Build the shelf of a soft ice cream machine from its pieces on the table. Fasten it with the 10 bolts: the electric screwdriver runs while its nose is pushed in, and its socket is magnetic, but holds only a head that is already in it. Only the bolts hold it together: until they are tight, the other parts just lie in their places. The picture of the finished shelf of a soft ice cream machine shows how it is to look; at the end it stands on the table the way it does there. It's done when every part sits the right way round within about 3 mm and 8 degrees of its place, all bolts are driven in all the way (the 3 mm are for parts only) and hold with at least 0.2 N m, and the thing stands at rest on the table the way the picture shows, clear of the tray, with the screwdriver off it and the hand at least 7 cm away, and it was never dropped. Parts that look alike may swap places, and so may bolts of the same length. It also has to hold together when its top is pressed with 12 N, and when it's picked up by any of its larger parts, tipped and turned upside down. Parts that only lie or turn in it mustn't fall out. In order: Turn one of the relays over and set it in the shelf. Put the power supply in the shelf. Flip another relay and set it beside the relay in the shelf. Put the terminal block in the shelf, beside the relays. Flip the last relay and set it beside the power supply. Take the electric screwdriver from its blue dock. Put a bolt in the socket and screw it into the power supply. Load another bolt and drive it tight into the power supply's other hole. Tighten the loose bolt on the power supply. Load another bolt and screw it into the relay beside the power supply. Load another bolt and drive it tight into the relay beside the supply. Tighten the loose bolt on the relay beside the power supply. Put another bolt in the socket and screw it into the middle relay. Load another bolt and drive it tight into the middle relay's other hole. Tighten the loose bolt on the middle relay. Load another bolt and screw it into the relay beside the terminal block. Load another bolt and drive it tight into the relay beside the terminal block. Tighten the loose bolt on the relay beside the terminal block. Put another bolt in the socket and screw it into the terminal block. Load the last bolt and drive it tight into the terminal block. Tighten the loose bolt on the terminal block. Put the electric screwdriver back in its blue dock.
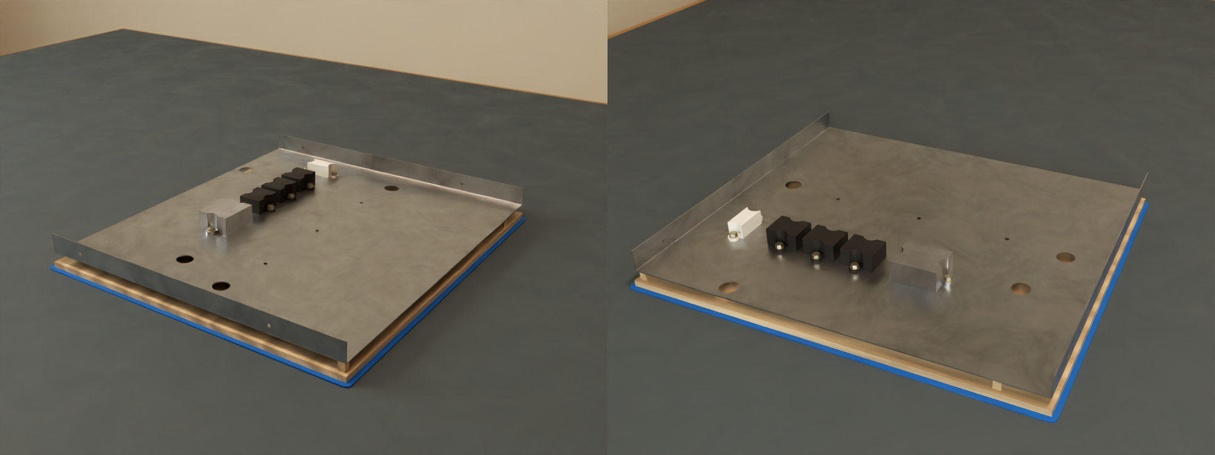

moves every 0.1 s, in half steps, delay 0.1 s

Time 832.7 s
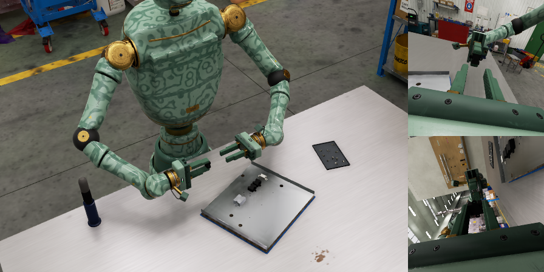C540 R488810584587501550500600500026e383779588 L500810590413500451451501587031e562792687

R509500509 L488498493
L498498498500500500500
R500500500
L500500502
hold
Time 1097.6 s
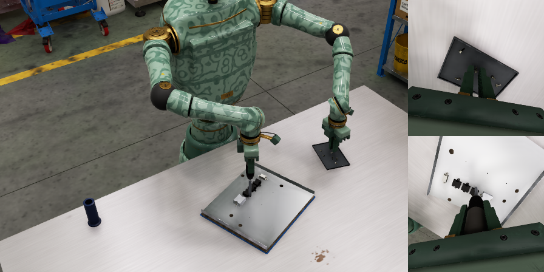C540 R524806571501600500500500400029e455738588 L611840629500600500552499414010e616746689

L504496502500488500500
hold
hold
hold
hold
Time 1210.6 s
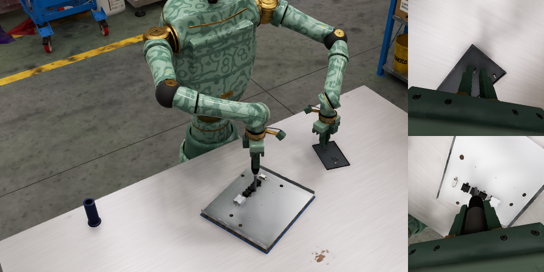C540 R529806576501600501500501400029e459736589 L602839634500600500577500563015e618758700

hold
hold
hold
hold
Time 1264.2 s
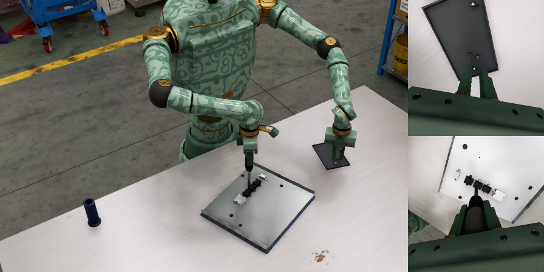C540 R524807581500600501499501400029e454735588 L611838613500600500595500470015e607754679

hold
hold
hold
hold
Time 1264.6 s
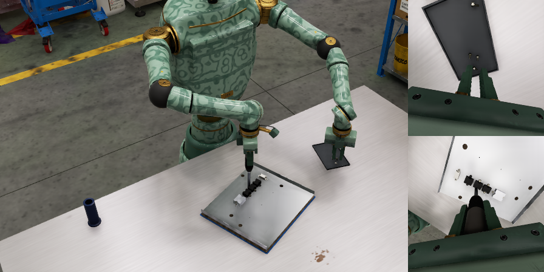C540 R524807581500600501499501400029e454735588 L611838613500600500595500470015e607754679

hold
hold
hold
hold
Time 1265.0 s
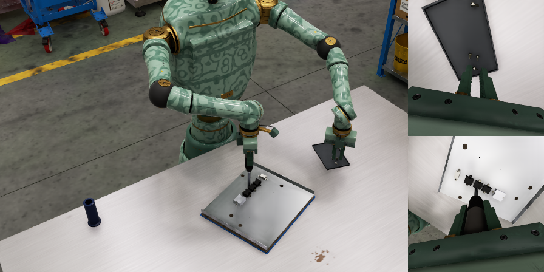C540 R524807581500600501499501400029e454735588 L611838613500600500595500470015e607754679

hold
hold
hold
hold
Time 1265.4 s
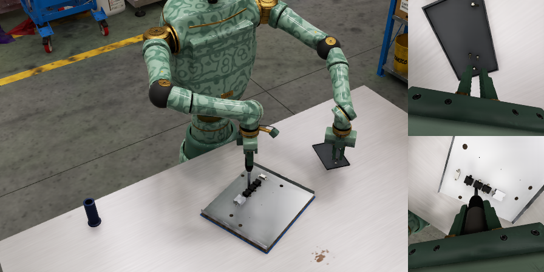C540 R524807581500600501499501400029e454735588 L611838613500600500595500470015e607754679

hold
hold
hold
hold
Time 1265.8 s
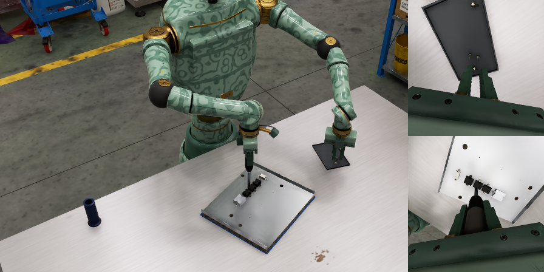C540 R524807581500600501499501400029e454735588 L611838613500600500595500470015e607754679

hold
hold
hold
hold
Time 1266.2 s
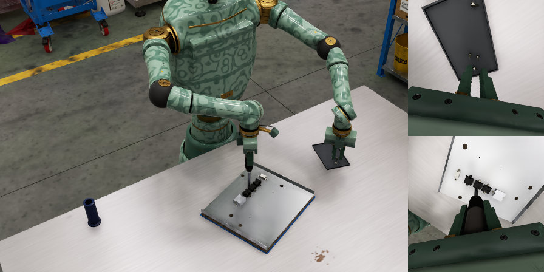C540 R524807581500600501499501400029e454735588 L611838613500600500595500470015e607754679

hold
hold
hold
hold
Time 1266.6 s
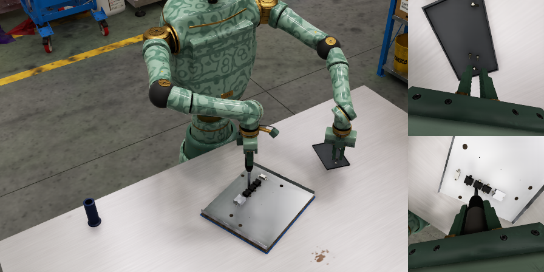C540 R524807581500600501499501400029e454735588 L611838613500600500595500470015e607754679

hold
hold
hold
hold
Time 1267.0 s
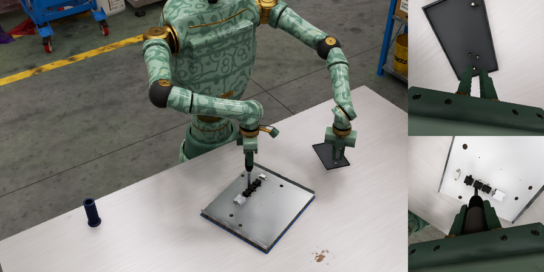C540 R524807581500600501499501400029e454735588 L611838613500600500595500470015e607754679

hold
hold
hold
hold
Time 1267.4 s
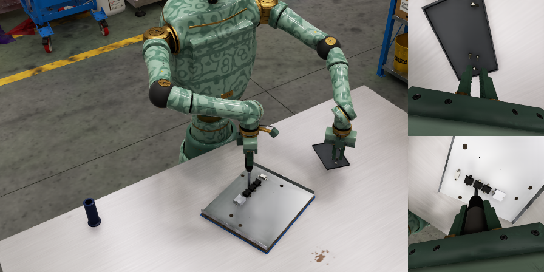C540 R524807581500600501499501400029e454735588 L611838613500600500595500470015e607754679

hold
hold
hold
hold
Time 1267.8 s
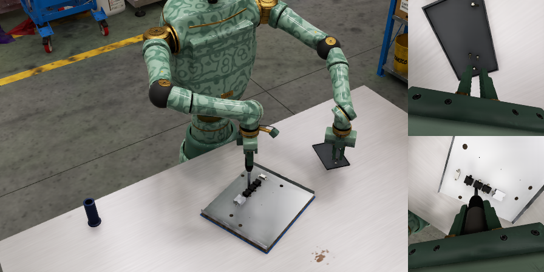C540 R524807581500600501499501400029e454735588 L611838613500600500595500470015e607754679

hold
hold
hold
hold
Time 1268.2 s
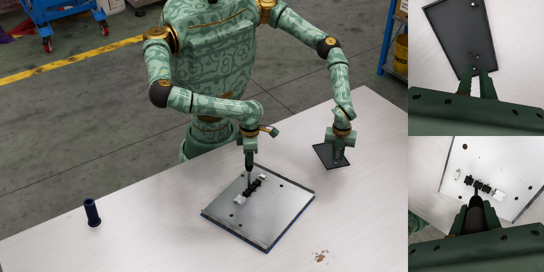C540 R524807581500600501499501400029e454735588 L611838613500600500595500470015e607754679

hold
hold
hold
hold
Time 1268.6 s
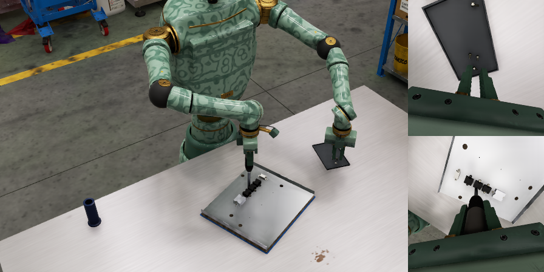C540 R524807581500600501499501400029e454735588 L611838613500600500595500470015e607754679

hold
hold
hold
hold
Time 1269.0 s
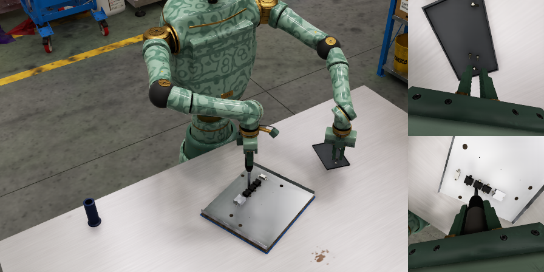C540 R524807581500600501499501400029e454735588 L611838613500600500595500470015e607754679

hold
hold
hold
hold
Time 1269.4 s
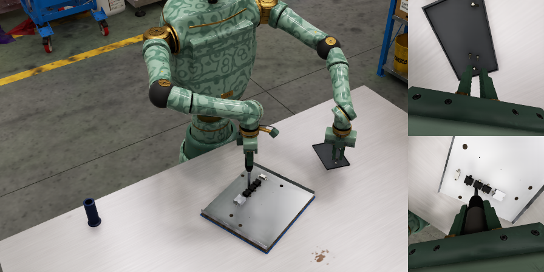C540 R524807581500600501499501400029e454735588 L611838613500600500595500470015e607754679

hold
hold
hold
hold
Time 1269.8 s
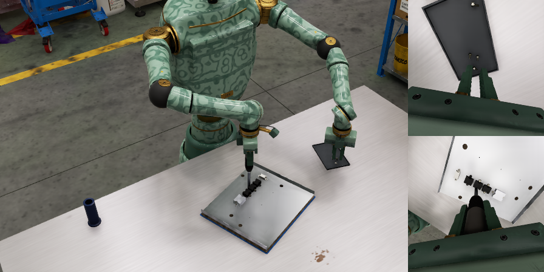C540 R524807581500600501499501400029e454735588 L611838613500600500595500470015e607754679

hold
hold
hold
hold
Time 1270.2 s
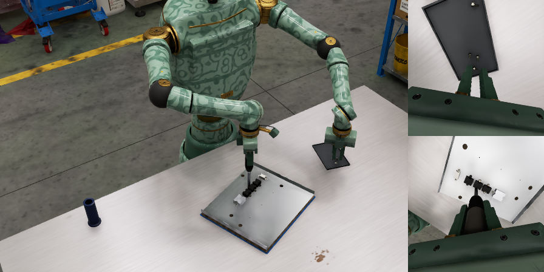C540 R524807581500600501499501400029e454735588 L611838613500600500595500470015e607754679

hold
hold
hold
hold
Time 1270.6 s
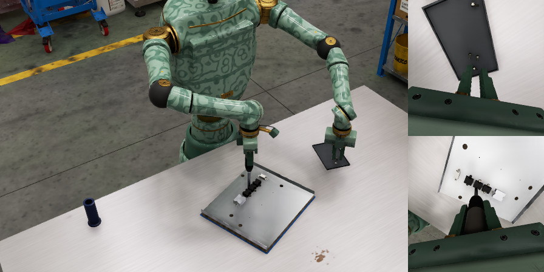C540 R524807581500600501499501400029e454735588 L611838613500600500595500470015e607754679

hold
hold
hold
hold
